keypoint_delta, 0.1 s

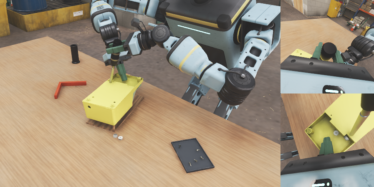R -70 548 1065, 32 83 -46, -81 -1 -58, 0. L -111 387 1001, -93 30 20, 19 -9 98, 32. Base. Camera 656, 0 51 86, 100 0 0

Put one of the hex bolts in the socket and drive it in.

R501513499498502503498502504 L500502501496508468508502529 B500500500
